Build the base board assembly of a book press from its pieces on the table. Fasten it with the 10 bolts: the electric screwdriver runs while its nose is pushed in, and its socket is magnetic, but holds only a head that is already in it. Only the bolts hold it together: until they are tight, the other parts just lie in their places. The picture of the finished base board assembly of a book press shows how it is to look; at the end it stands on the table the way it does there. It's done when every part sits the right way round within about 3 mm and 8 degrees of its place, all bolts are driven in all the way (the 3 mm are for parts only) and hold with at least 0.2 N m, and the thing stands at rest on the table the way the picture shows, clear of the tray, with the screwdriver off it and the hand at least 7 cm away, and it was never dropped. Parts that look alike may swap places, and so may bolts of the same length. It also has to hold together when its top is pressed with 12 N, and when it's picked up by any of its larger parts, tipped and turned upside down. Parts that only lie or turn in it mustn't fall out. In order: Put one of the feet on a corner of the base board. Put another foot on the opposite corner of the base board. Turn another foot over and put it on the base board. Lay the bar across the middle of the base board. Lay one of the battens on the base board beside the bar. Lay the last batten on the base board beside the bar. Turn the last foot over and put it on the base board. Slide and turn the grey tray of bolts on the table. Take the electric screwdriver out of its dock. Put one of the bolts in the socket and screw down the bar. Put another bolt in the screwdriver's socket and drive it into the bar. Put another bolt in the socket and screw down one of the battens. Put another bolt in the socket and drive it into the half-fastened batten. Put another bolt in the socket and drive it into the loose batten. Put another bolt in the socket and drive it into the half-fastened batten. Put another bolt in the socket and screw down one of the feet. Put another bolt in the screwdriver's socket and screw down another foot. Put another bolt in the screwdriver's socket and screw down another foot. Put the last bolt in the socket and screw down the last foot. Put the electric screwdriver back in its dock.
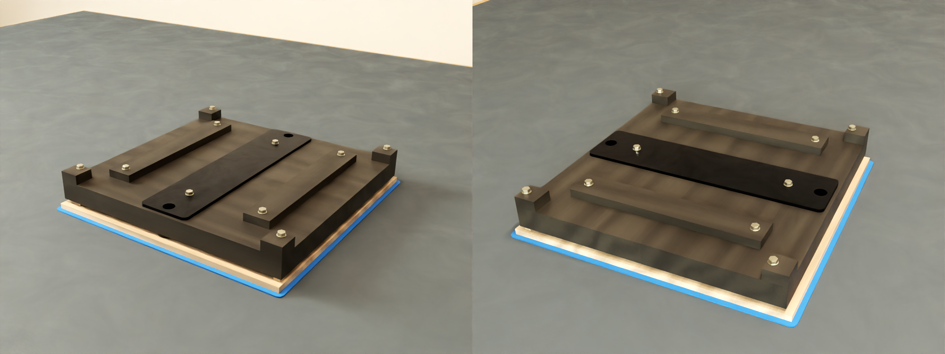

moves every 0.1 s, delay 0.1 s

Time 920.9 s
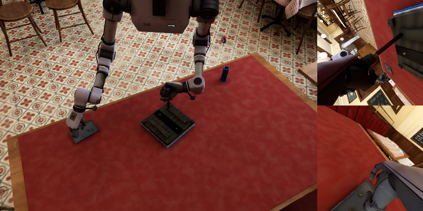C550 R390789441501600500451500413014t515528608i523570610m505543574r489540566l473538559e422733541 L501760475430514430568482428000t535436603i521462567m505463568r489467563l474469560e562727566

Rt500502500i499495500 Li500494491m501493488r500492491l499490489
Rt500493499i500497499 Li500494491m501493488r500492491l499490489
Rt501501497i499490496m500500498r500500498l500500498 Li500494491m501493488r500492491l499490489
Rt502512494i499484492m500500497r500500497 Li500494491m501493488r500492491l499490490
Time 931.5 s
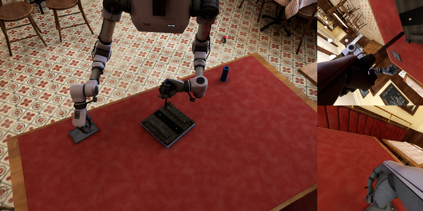C550 R410777436532595499474508404000t515540608i521550610m505543571r489540563l473538557e417732539 L499738462425494434566483427000t535436603i521462567m505463568r489467563l474469560e560732553

R546487482498494477500 L495475471494503509500i500494491m501493488r500492491l499490489
R548487482498494477500 L495474471494503509500i500494491m501493488r500492491l499490489
R548487482499494477500 L494474471493503509500i500494491m501493488r500492491l499490489
R547486482499495478500 L494475472493503508500i500494491m501493488r500492491l499490489
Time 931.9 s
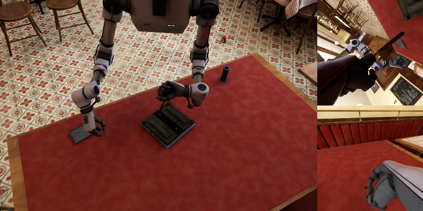C550 R431771428560580502486512402000t515540608i521550610m505543571r489540563l473538557e421733532 L497726450424477440564485425000t535436603i521462567m505463568r489467563l474469560e557736538

R547486481499495477500 L494474471493503508500i500494491m501493488r500492491l499490489
R548487481498494477500 L494474471493503508500i500494491m501492488r500492491l499490489
R548488482498494478500 L494475472494503508500i500494491m501492488r500492491l499490489
R548489483499495478500 L494477474494503508500i500494491m501493488r500492491l499490489
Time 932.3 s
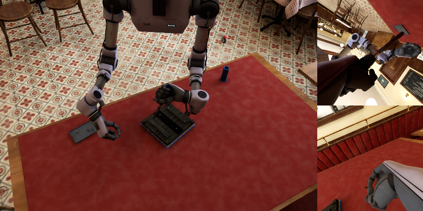C550 R453764421583556507499513401000t515540608i521550610m505543571r489540563l473538557e428734522 L494714438425460447563485423000t535436603i521462567m505462568r489467563l474469560e552736522

R546489483499495479500 L495479477495502507500i500494491m501493488r500492491l499490489
R540490484499496482500 L496483480496502506500i500494491m501492488r500492491l499490489
R531492487499497486500 L497487485497501504500i500494491m501492488r500492491l499490489
R521495491499498490500 L497491490498501502500i500494491m501492488r500492491l499490489
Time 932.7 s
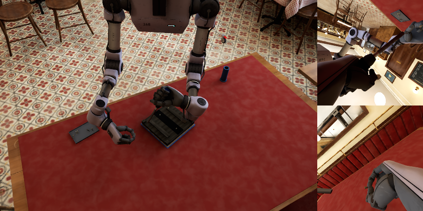C550 R472758414595530513510510401000t515540608i521550610m505543571r489540563l473538557e436732512 L492705428428448454561485422000t535436603i521462567m505462567r489467563l474469560e548734508

R512498495500499494500 L498495495499500501500i500494491m501493488r500492491l499490489
Li500494491m501493488r500492491l499490489
R501500500500500500500 L500499500500500500500i500494491m501492488r500492491l499490489
Li500494491m501492488r500492491l499490489
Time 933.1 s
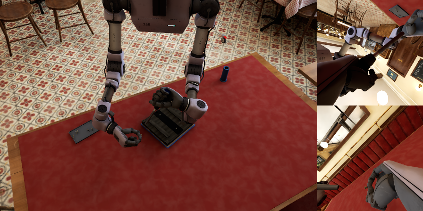C550 R478757411597520514513508401000t515540608i521550610m505543571r489540563l473538557e439731508 L492702425429445455561485422000t535436603i521462567m505462567r489467563l474469560e546733505

Li500494491m501492488r500492491l499490489
L500500500i500494491m501492488r500492491l499490489
Li500494491m501493488r500492491l499490489
Li500494491m501493488r500492491l499490489
Li500494491m501492488r500492491l499490489
Li500494491m501492488r500492491l499490489
Li500494491m501492488r500492491l499490489
Li500494491m501492488r500492491l499490489
Li500494491m501492488r500492491l499490489
Li500494491m501493488r500492491l499490489
Li500494491m501493488r500492491l499490490
Li500494491m501492488r500492491l499490490
Li500494491m501492488r500492491l499490489
Li500494491m501492488r500492491l499490489
Li500494491m501493488r500492491l499490489
Li500494491m501493488r500492491l499490489
Li500494491m501492488r500492491l499490489
Rt503503499 Li500494491m501492488r500492491l499490489
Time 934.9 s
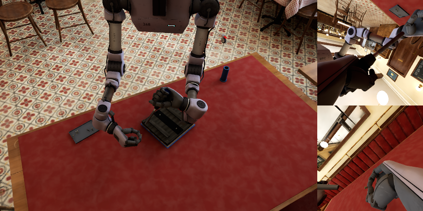C550 R478757411597521514513508401000t515540608i521550610m505543571r489540563l473538557e439731508 L492702425429445455561485422000t535436603i521462567m505462567r489467563l474469560e546733505

Li500494491m501492488r500492491l499490489
Li500494491m501492488r500492491l499490489
Li500494491m501493488r500492491l499490489
Rt502504498 Li500494491m501493488r500492491l499490489
Li500494491m501492488r500492491l499490489
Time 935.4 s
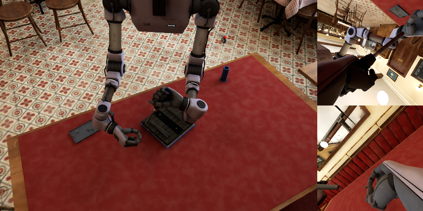C550 R478757411597521514513508401000t516540608i521550610m505543571r489540563l473538557e439731508 L492702425429445455561485422000t535436603i521462567m505462567r489467563l474469560e546733505

Li500494491m501492488r500492491l499490489
Li500494491m501492488r500492491l499490489
Li500494491m501492488r500492491l499490489
Li500494491m501492488r500492491l499490489
Li500494491m501493488r500492491l499490489
Li500494491m501493488r500492491l499490489
Li500494491m501492488r500492491l499490489
Li500494491m501492488r500492491l499490489
Li500494491m501492488r500492491l499490489
Li500494491m501492488r500492491l499490489
Li500494491m501492488r500492491l499490489
Li500494491m501492488r500492491l499490489
Li500494491m501493488r500492491l499490489
Li500494491m501493488r500492491l499490489
Li500494491m501492488r500492491l499490489
Li500494491m501492488r500492491l499490489
Li500494491m501492488r500492491l499490489
R500500500500499501500 L499500500499500499500i500494491m501492488r500492491l499490489
R501501500500496503500 L496503501498500497500i500494491m501492488r500492491l499490489
R503501499500493507500 L493507503496499494500i500494491m501492488r500492491l499490489
R506501498501489511500 L489511506493498490500i500494491m501493488r500492491l499490489
R508501498501486514500 L486514508492498487500i500494491m501493488r500492491l499490489
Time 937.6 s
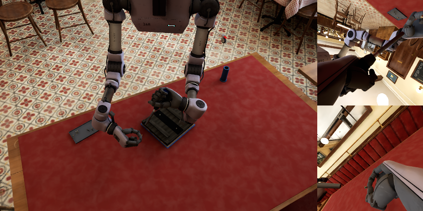C550 R479757412595524518517509402000t516540608i521550610m505543571r489540563l473538557e440731506 L490703426428446456560481423000t535436603i521462567m505462567r489467563l474469560e546733505

R508501498501486514500 L485515508492498486500i500494491m501492488r500492491l499490489
R506500500501488512500 L487512507493499488500i500494491m501492488r500492491l499490489
R506496503500492508500 L491509505495499491500i500494491m501492488r500492491l499490489
R505492505500495505500 L495505503497499494500i500494491m501492488r500492491l499490489
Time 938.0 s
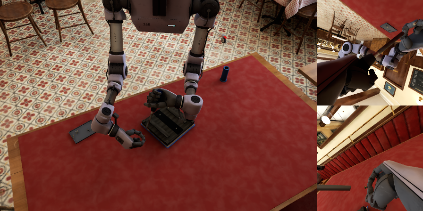C550 R481758412583542538534516407000t516540608i521550610m505543571r489540563l473538557e444726496 L484710429420456460557460429000t535436603i521462567m505462567r489467563l474469560e545734508

R504491506 L498502501i500494491m501492488r500492491l499490489
R503492505 L499500500i500494491m501492488r500492491l499490489
Li500494491m501492488r500492491l499490489
Li500494491m501492488r500492491l499490489
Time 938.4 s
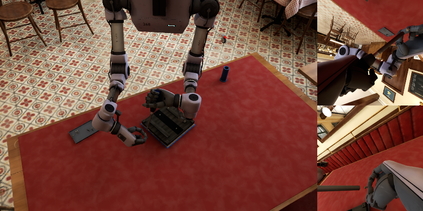C550 R483755414579546541537517409000t516540608i521550610m505543571r489540563l473538557e447727497 L482712430418459461556455430000t535436603i521462567m505462567r489467563l474469560e544734509

R500500500 Li500494491m501492488r500492491l499490489
Li500494491m501492488r500492491l499490489
Li500494491m501492488r500492491l499490489
Li500494491m501492488r500492491l499490489
Li500494491m501493488r500492491l499490489
Li500494491m501493488r500492491l499490489
Li500494491m501492488r500492491l499490489
Li500494491m501492488r500492491l499490489
Li500494491m501492488r500492491l499490489
Li500494491m501492488r500492491l499490489
Li500494491m501492488r500492491l499490489
Li500494491m501492488r500492491l499490489
Li500494491m501492488r500492491l499490489
Li500494491m501492488r500492491l499490489
Li500494491m501492488r500492491l499490489
Li500494491m501492488r500492491l499490489
Li500494491m501493488r500492491l499490489
Li500494491m501493488r500492491l499490489
Li500494491m501492488r500492491l499490489
Li500494491m501492488r500492491l499490489
Li500494491m501492488r500492491l499490489
Li500494491m501492488r500492491l499490489
Li500494491m501492488r500492491l499490489
Li500494491m501492488r500492491l499490489
Li500494491m501492488r500492491l499490489
Li500494491m501492488r500492491l499490489
Li500494491m501492488r500492491l499490489
Li500494491m501492488r500492491l499490489
Li500494491m501492488r500492491l499490489
Li500494491m501493488r500492491l499490490
Li500494491m501493488r500492491l499490490
Li500494491m501492488r500492491l499490489
Li500494491m501492488r500492491l499490489
Rt501503499 Li500494491m501492488r500492491l499490489
Li500494491m501493488r500492491l499490489
Li500494491m501493488r500492491l499490489
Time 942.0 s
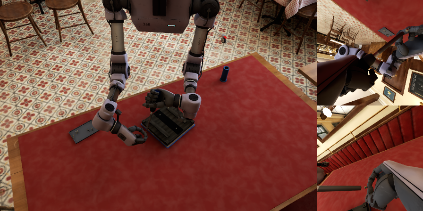C550 R483755415579545541537517409000t516540608i521550610m505543571r489540563l473538557e447727497 L482712430418459461556455430000t535436603i521462567m505462567r489467563l474469560e544734509

Ri500495496 Li500494491m501492488r500492491l499490489
Li500494491m501492488r500492491l499490489
R500499501t501504498i500496497 Li500494491m501492488r500492491l499490489
R501497502500501500500 Li500494492m501492488r500492491l499490489
R501496503 Li500494492m501492488r500492491l499490489
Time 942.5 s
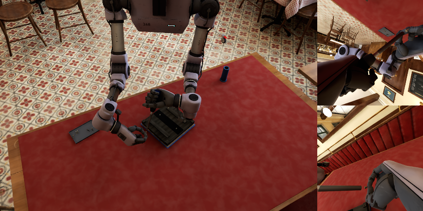C550 R483754415579545541537517409000t515540608i521550610m505543571r489540563l473538557e447727497 L482712430418459461556455430000t535436603i521462567m505462567r489467563l474469560e544734509

R501496504501501499500 Li500494491m501493488r500492491l499490489
R501496503 Li500494491m501493488r500492491l499490489
R501497502 Li500494491m501492488r500492491l499490489
R501498501 Li500494491m501492488r500492491l499490489
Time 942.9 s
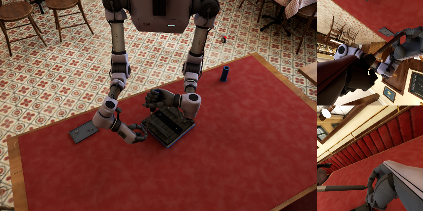C550 R484753416580544540536518408000t515540608i521550610m505543571r489540563l473538557e447728499 L482712430418459461556455430000t535436603i521462567m505462567r489467563l474469560e544734509

R500499500 Li500494491m501492488r500492491l499490489
Li500494491m501493488r500492491l499490489
R500499499 Li500494491m501493488r500492491l499490489
Li500494491m501492488r500492491l499490489
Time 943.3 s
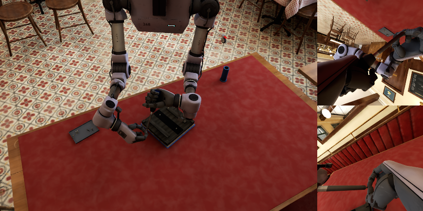C550 R484752416580544540536518409000t515540608i521550610m505543571r489540563l473538557e448728500 L482712430418459461556455430000t535436603i521462567m505462567r489467563l474469560e544734509

R501500500 Li500494491m501492488r500492491l499490489
Li500494491m501492488r500492491l499490489
R500500501 Li500494491m501492488r500492491l499490489
R499500501 Li500494491m501492488r500492491l499490489
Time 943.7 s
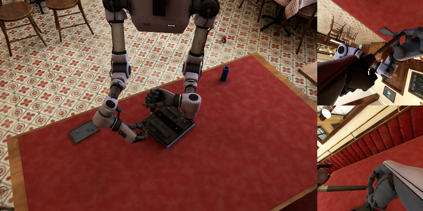C550 R484752416580544540536518409000t515540608i521550609m505543571r489540563l473538557e448728500 L482712430418459461556455430000t535436603i521462567m505462567r489467563l474469560e544734509

Li500494491m501493488r500492491l499490489
R499499500 Li500494491m501493488r500492491l499490489
R500499500 Li500494491m501492488r500492491l499490489
Li500494491m501492488r500492491l499490489
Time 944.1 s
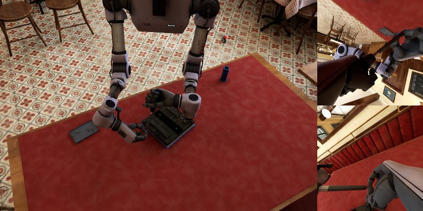C550 R484752417580544540536518408000t515540608i521550609m505543571r489540563l473538557e448728500 L482712430418458461556455430000t535436603i521462567m505462567r489467563l474469560e544734509

Li500494491m501492488r500492491l499490489
R501499500 Li500494491m501492488r500492491l499490489
Li500494491m501492488r500492491l499490489
Li500494491m501492488r500492491l499490489
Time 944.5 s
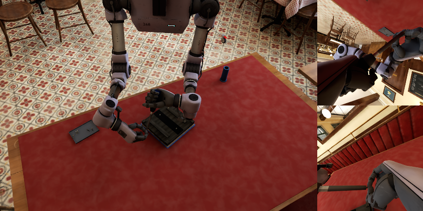C550 R484752417580544540536518408000t515540608i521550609m505543571r489540563l473538557e448728500 L482712430418459461556455430000t535436603i521462567m505462567r489467563l474469560e544734509

Li500494491m501492488r500492491l499490489
Li500494491m501492488r500492491l499490489
Li500494491m501492488r500492491l499490489
Li500494491m501493488r500492491l499490489
L500500500i500494491m501493488r500492491l499490489
Li500494491m501492488r500492491l499490489
Li500494491m501492488r500492491l499490489
Li500494491m501492488r500492491l499490489
Li500494491m501492488r500492491l499490489
Li500494491m501492488r500492491l499490489
Li500494491m501492488r500492491l499490490
Li500494491m501492488r500492491l499490490
Li500494491m501493488r500492491l499490489
Li500494491m501493488r500492491l499490489
Li500494491m501492488r500492491l499490489
Li500494491m501492488r500492491l499490489
Li500494491m501492488r500492491l499490489
Li500494491m501493488r500492491l499490489
Li500494491m501493488r500492491l499490489
Li500494491m501492488r500492491l499490489
Li500494491m501492488r500492491l499490489
Li500494491m501492488r500492492l499490489
Li500494491m501492488r500492492l499490489
Li500494491m501493488r500492491l499490489
Li500494491m501493488r500492491l499490489
Li500494491m501492488r500492491l499490489
Li500494491m501492488r500492491l499490489
Li500494491m501492488r500492491l499490489
Li500494491m501493488r500492491l499490489
Li500494491m501493488r500492491l499490489
Li500494491m501492488r500492491l499490489
Li500494491m501492488r500492491l499490489
Li500494491m501492488r500492491l499490489
Li500494491m501493488r500492491l499490489
Li500494491m501493488r500492491l499490489
Li500494491m501492488r500492491l499490489
Li500494491m501492488r500492491l499490489
Li500494491m501492488r500492491l499490489
Li500494491m501493488r500492491l499490489
Li500494491m501493488r500492491l499490489
Li500494491m501492488r500492491l499490489
Li500494491m501492488r500492491l499490489
Li500494491m501492488r500492491l499490489
Li500494491m501493488r500492491l499490489
Li500494491m501493488r500492491l499490489
Li500494491m501492488r500492491l499490489
Li500494491m501492488r500492491l499490489
Li500494491m501492488r500492491l499490489
Li500494491m501493488r500492491l499490489
Li500494491m501493488r500492491l499490489
Li500494491m501492488r500492491l499490489
Li500494491m501492488r500492491l499490489
Li500494491m501492488r500492491l499490489
Li500494491m501492488r500492490l499490489
Li500494491m501493488r500492490l499490489
R500500500t501503499i500497499 Li500494491m501492488r500492491l499490489
Rt500501500i500499500 Li500494491m501492488r500492491l499490489
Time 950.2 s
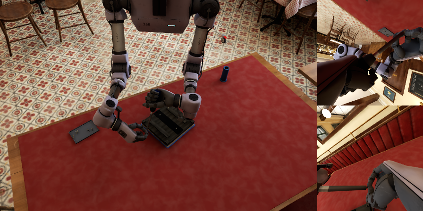C550 R484752417580544540536518409000t515540608i521550609m505543571r489540563l473538557e448728500 L482712430418459461556455430000t535436603i521462567m505462567r489467563l474469560e544734509

Rt500499500i500501500 Li500494491m501492488r500492491l499490489
Li500494491m501492488r500492491l499490489
Rt500499500i500501500 Li500494491m501492488r500492491l499490489
Rt500498500i500501500 Li500494491m501492488r500492491l499490489
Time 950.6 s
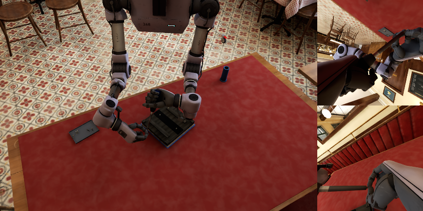C550 R484752417580544540536518409000t514539608i521551610m505543571r489540563l473538557e448728500 L482712430418459461556455430000t535436603i521462567m505462567r489467563l474469560e544734509

Rt500496500i500503500 Li500494491m501492488r500492491l499490489
Rt501493500i501509500m500500501r500500501l500500501 Li500494491m501492488r500492491l499490489
Rm500500502r500500502l500500502 Li500494491m501492488r500492491l499490489
Rm500500503r500500502l500500502 Li500494491m501492488r500492491l499490489
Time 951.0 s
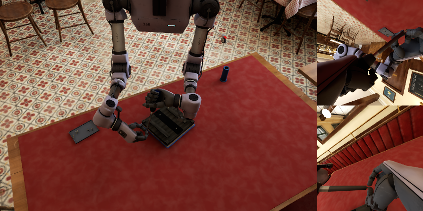C550 R484752417580544540536518409000t515535608i522555610m505543571r489540563l473538557e448728500 L482712430418459461556455430000t535436603i521462567m505462567r489467563l474469560e544734509

Ri500502500r500500502l500500502 Li500494491m501492488r500492491l499490489
Li500494491m501492488r500492491l499490489
R499500499t500501500 Li500494491m501492488r500492491l499490489
R494499496t500501500 L502501501i500494491m501492488r500492491l499490489
R489498494499500500500 L505503502i500494491m501492488r500492491l499490489
